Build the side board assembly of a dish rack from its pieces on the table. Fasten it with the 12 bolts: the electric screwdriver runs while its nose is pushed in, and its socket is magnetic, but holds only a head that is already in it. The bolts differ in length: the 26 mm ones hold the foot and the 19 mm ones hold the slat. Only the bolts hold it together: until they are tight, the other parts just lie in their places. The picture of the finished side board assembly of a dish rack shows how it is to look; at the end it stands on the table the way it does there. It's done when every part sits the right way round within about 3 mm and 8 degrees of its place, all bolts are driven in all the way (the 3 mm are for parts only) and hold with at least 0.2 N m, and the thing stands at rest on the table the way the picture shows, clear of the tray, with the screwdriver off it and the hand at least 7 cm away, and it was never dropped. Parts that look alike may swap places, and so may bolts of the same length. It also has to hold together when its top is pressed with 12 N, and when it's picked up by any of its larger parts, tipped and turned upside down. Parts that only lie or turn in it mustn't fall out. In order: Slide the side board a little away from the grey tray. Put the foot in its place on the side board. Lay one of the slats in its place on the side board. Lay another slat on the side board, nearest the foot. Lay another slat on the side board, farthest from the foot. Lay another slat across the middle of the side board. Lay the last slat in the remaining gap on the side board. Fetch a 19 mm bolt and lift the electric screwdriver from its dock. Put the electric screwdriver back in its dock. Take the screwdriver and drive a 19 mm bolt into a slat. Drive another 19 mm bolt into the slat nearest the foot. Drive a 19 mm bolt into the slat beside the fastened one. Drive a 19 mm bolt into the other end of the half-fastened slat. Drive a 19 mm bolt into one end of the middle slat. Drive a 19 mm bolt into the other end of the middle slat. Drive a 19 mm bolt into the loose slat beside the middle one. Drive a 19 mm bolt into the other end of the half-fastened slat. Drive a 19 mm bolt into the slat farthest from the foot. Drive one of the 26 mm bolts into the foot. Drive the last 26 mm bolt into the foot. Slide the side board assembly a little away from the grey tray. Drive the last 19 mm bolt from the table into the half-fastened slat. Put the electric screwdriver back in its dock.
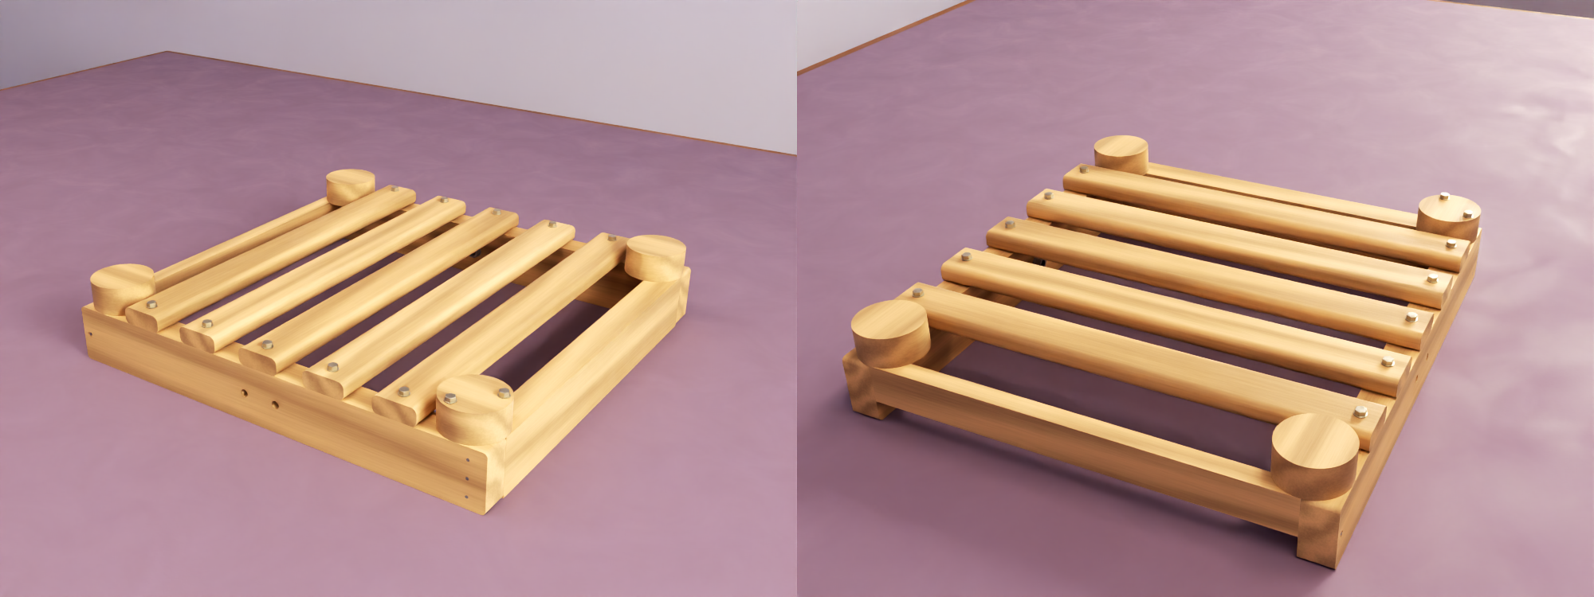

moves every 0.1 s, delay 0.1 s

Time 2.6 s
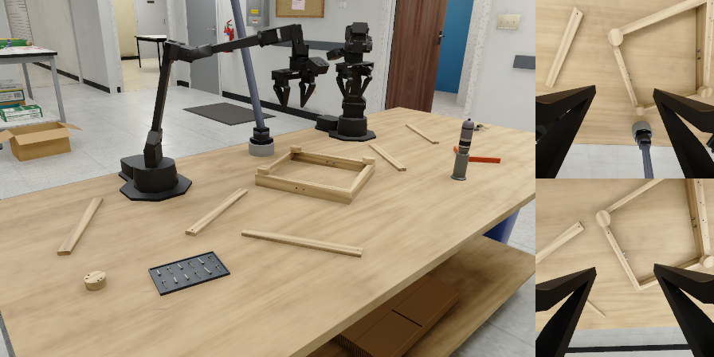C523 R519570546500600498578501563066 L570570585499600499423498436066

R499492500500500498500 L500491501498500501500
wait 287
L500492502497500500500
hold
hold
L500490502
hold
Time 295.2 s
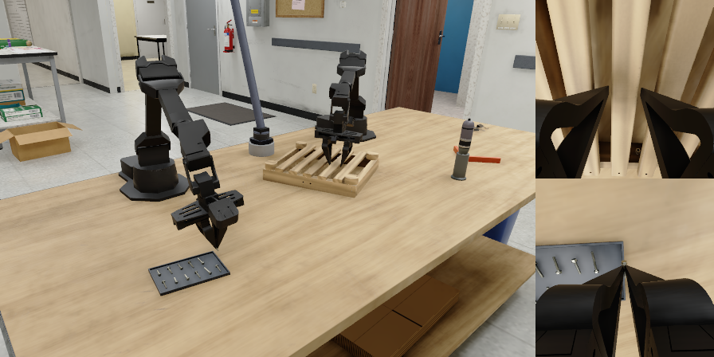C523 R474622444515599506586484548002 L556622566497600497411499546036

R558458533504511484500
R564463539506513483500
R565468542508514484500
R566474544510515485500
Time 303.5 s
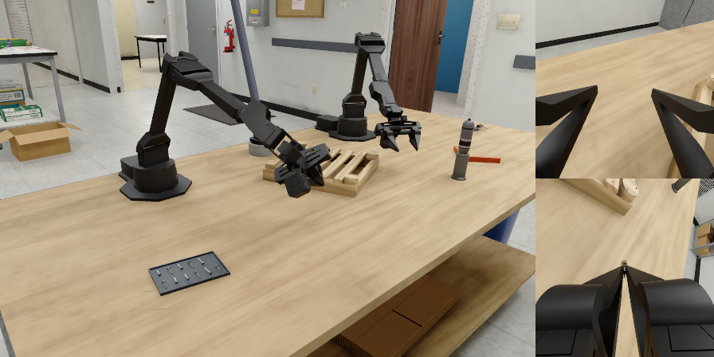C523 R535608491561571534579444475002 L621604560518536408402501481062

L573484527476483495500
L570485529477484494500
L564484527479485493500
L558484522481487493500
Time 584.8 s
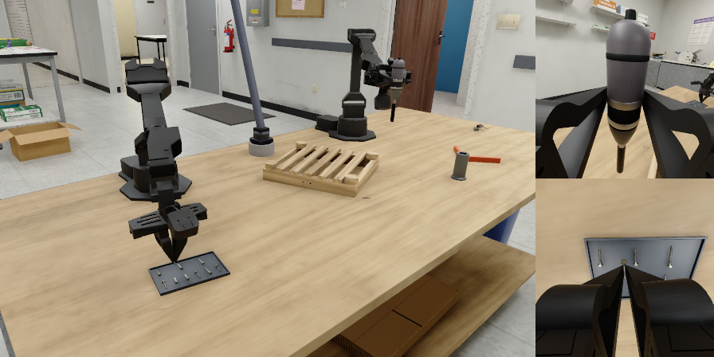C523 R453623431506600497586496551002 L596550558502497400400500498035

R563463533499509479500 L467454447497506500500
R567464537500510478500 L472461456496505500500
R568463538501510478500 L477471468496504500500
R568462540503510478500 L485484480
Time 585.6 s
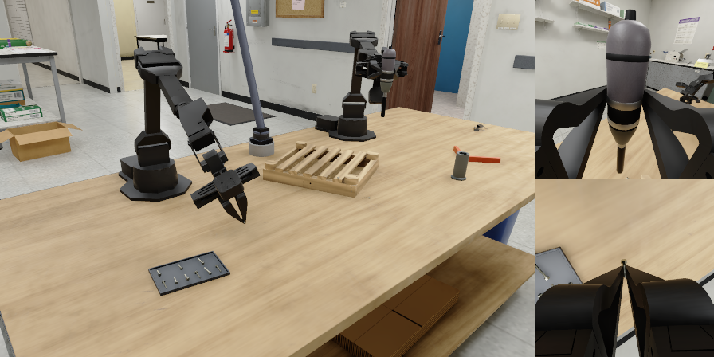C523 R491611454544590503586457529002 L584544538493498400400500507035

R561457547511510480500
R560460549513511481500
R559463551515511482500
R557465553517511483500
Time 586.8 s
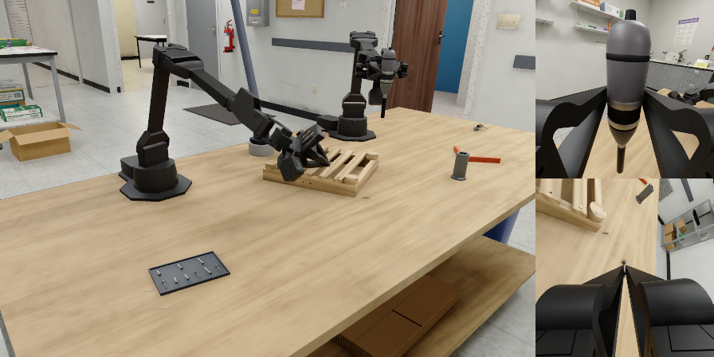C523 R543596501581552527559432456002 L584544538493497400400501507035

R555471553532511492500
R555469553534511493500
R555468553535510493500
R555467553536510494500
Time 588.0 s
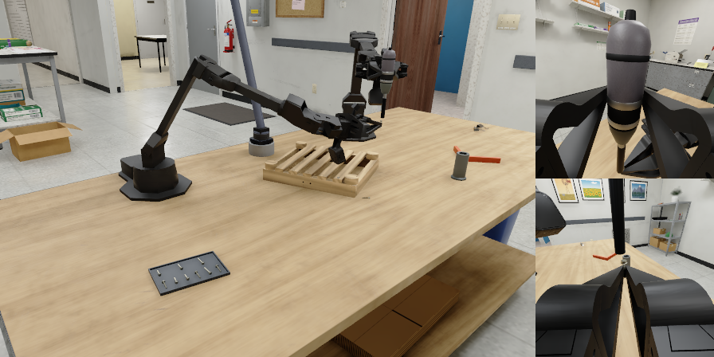C523 R582582540594513533533499406002 L584544538493498400400501507035

hold
hold
hold
hold
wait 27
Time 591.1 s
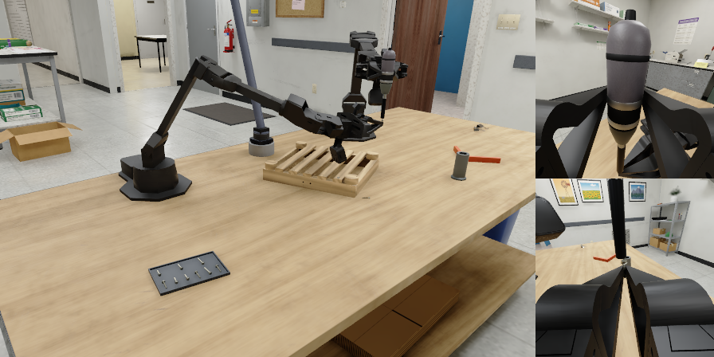C523 R583581541594512533533500406002 L584544538493498400400501507035

hold
R501486501 L499487502
R500483501500500497500 L499490500497500499500
R500482501 L499493499498500499500
L499495499
R500482502500500496500 L499492499497500499500
L499491500497500498500
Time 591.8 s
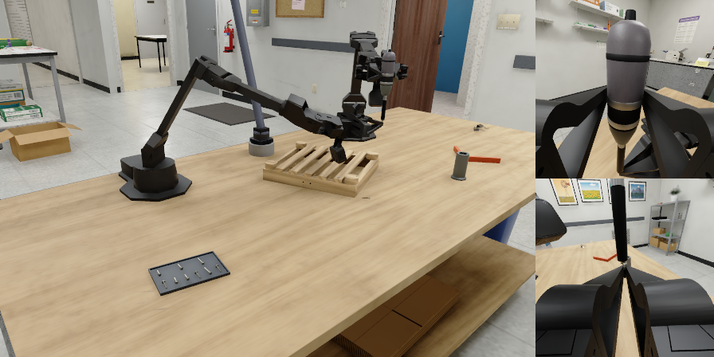C523 R583581541594513533533500406002 L584545537493498400400502507035

R500481502 L499491500497500499500
L499491500498500502500
L500492500498500502500
L499492499497500499500
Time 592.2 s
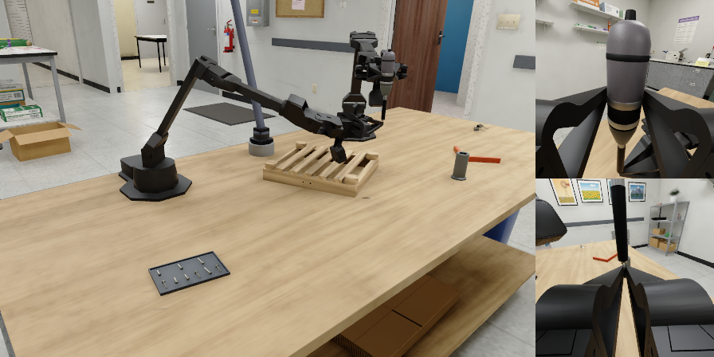C523 R583581540594512532533500405002 L583545537493498400400502507035

L500492499497500500500
R500481502 L500492499497500502500
R498473502500500495500
R496463502500499493500 L500491500498500501500
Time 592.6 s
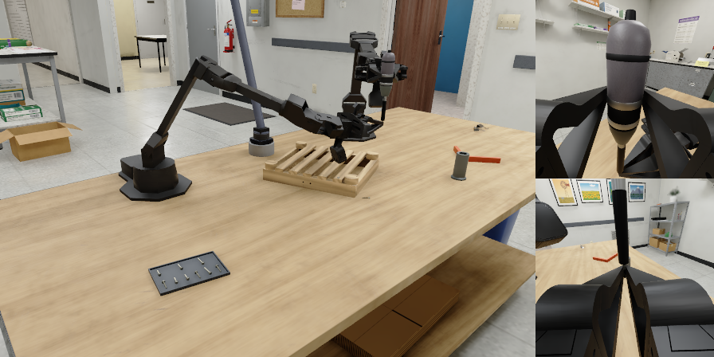C523 R583581540594512532532500405002 L583545537493497400400502507035

R496460502 L500491500498500500500
R496459503
hold
hold
R496458503499500492500
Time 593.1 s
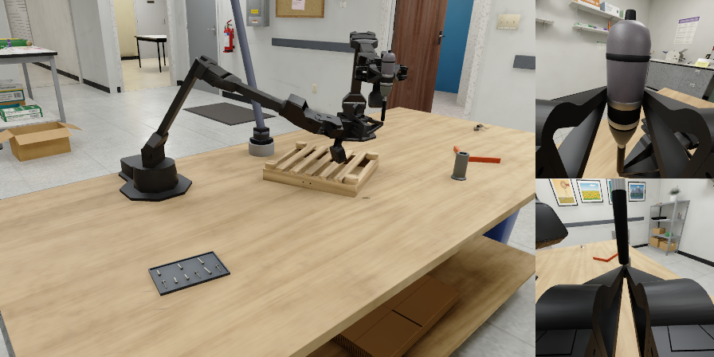C523 R583581540594513532533501405002 L583545537493497400400501507035

hold
L500491501
hold
hold
hold
hold
R496459503
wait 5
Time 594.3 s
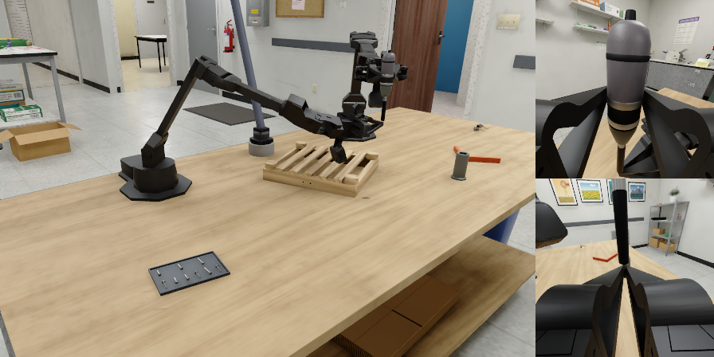C523 R583581540594512532532500405002 L583545537493497400400501507035

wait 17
R496459503500499493515
R496459503500499493510
hold
hold
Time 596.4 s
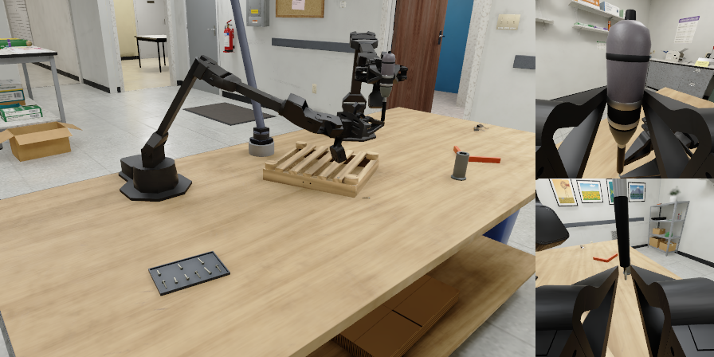C523 R583581540594512532533500405012 L583546536493498400400502507035

R495459501499500492496 L500487502
R493456499 L500484503496500500500
R486454497498500491506 L501476506495500500500
R476453493499500492500 L502463511492500500500
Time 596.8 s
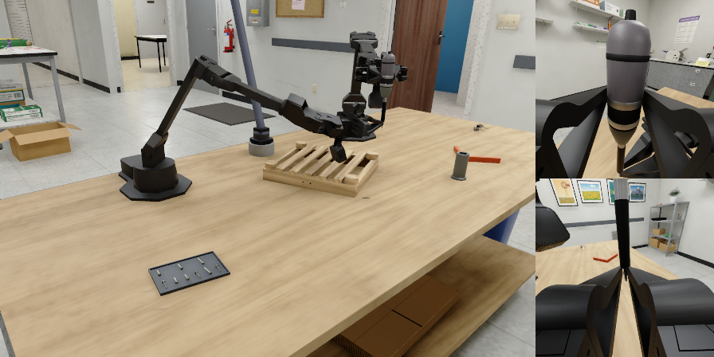C523 R582581540594512533533499406010 L583546536493498400400501507035

R465455487500500494500 L502456519490500500500
R456461480501499497500 L502455529489500500500
R450476473501498502500 L503459541489500501500
R447489464502498508500 L503470552489500501500
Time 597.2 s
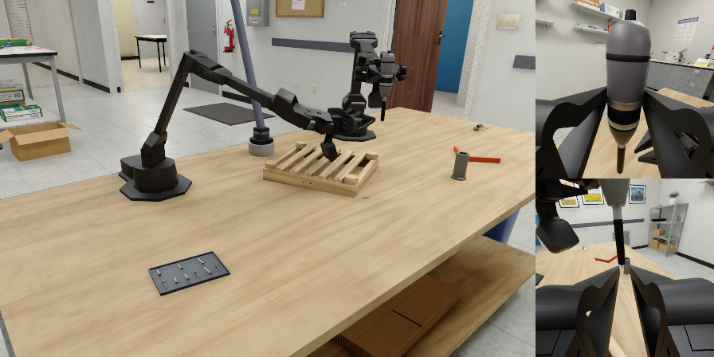C523 R572577535593513533534501406012 L584545540493496400400502507035

R446495458503499513500 L503484560
R447499454503500515500 L502496564491501502500
R448501452502502517504 L502503567
R449503451502503517500 L501507569
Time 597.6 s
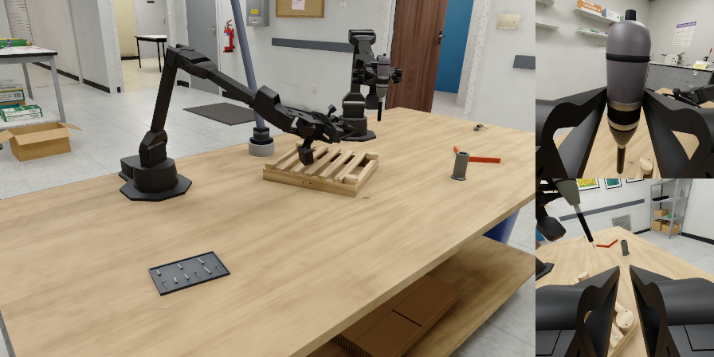C523 R557583522589529535532513406015 L585551556494493400400501506035

R448504451501505518500 L500511571493502501500
R448505450501506518497 L499515571
R448504448501507518500 L498519569494502501500
R448503447501508518500 L497523564495503501500
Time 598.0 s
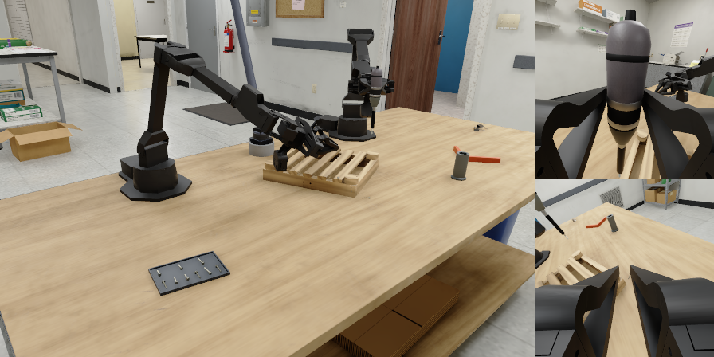C523 R541591506582548531522524405013 L585563576493493401400501507035

R448502447501509518500 L498526554497503501500
R448502447500511518500 L498529541498502501500
R449503447500512518500 L498526528498502501500
R450506446500513519500 L497520517
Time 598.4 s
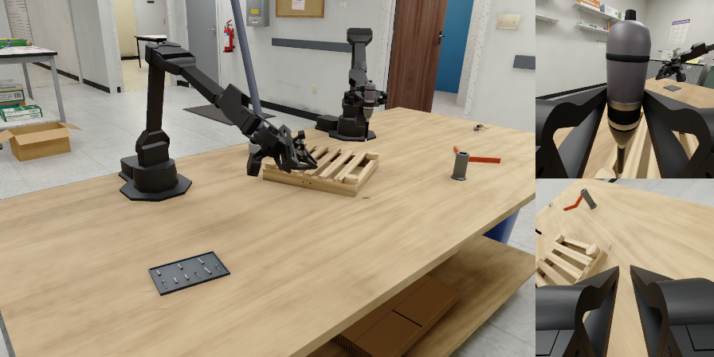C523 R525598490572565525504532405013 L585575590491494401400501509035

R449508446500514519500 L498516508498501501500
R448511446501514520500 L498511503
R446515446501515520500 L498505502
R445519448502516521500
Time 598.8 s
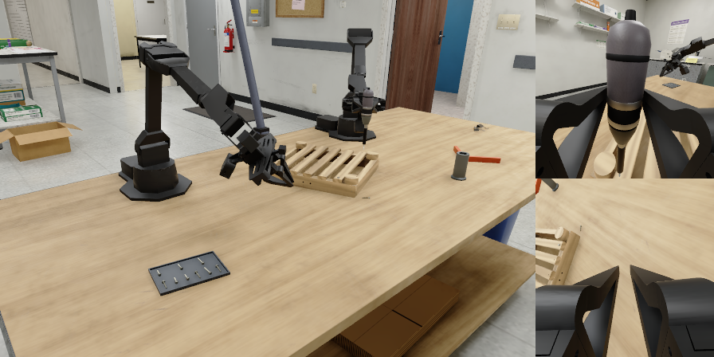C523 R509603474559579518482534408013 L585580592491494401400501509035

R444521450501517520500
R444520453501518520500
R443519454501518520500 L499496500
R442517455500519520500
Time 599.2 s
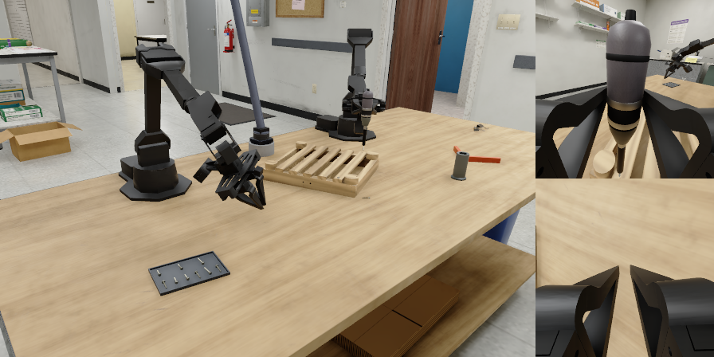C523 R491611461542590511458530414013 L585581592491494401400501509035

R441517455500519520500
R440516456499519520500
R439515457499520520500
R438513458499520520500
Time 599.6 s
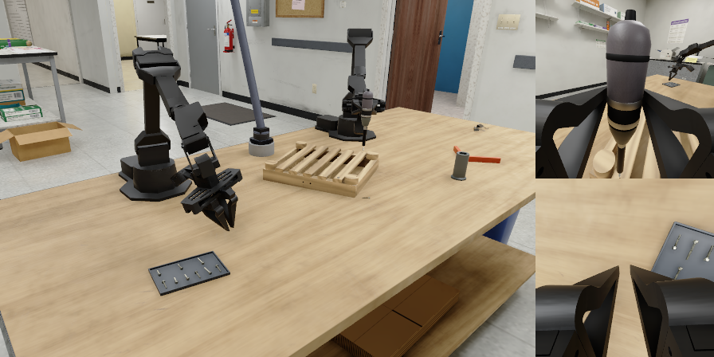C523 R473618448522597505435519426013 L585581592491494401400501509035

R441511461498520519500
R447510465498518517500
R457510472498514513500
R471512481498509509500
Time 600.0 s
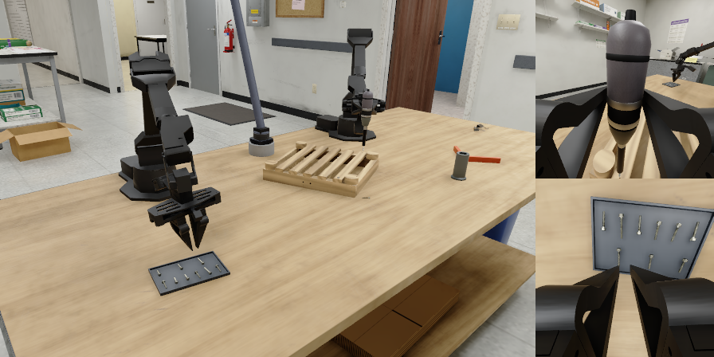C523 R456623438504600503419504441013 L585581592491494401400501509035

R483513488498505505500
R492510492
R497506494
hold
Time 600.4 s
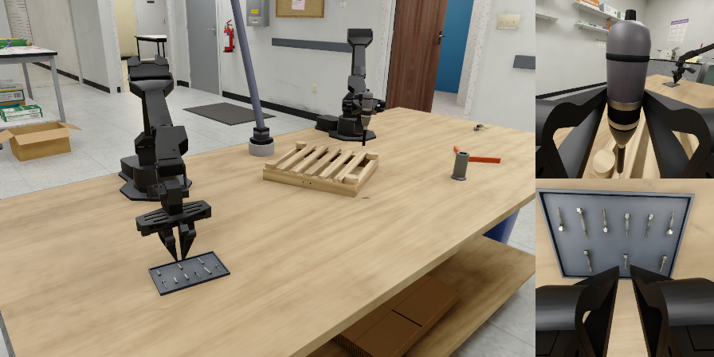C523 R452628436499600502417500444013 L585581592491494401400501509035

hold
R499499499499501500500
hold
hold
hold
